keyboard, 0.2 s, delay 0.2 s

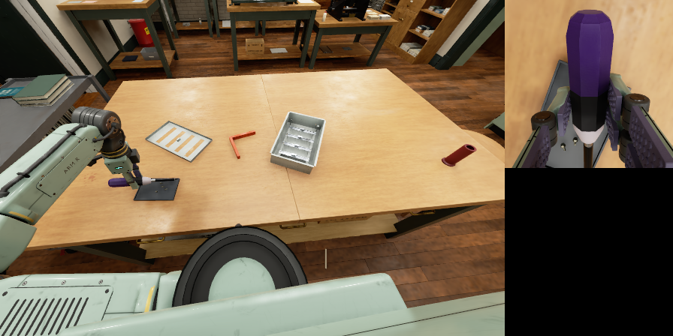R -421 511 317, -17 98 -7, -37 0 93, 30. Base. Head -8 54. Camera 1339, 0 81 59, 100 0 0

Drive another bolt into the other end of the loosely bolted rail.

> x30
